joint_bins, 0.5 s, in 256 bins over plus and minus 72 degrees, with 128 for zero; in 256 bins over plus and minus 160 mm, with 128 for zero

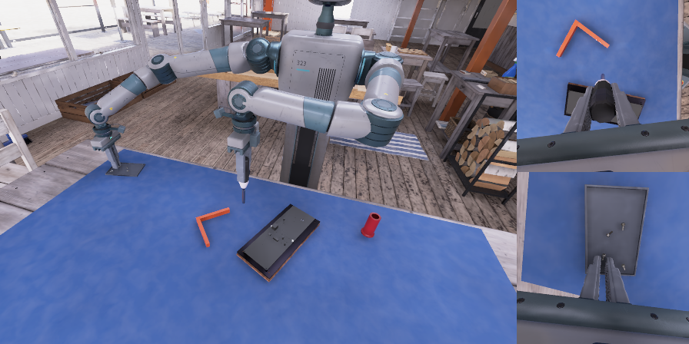R joints 41 79 -68 52 -80 64 -130, 400 -841 15, 0 0 -100, 99 15 0, 10. L joints 86 -2 -85 89 -94 95 -3, 529 -150 235, 0 0 -100, -100 6 0, 32. Torso joints 741. Base. Camera 1121 57 726, -77 -20 -61, -29 96 4

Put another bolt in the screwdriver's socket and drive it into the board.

128 128 128 128 128 128 128 1 130 121 129 120 129 128 127 44 128 128 128 128
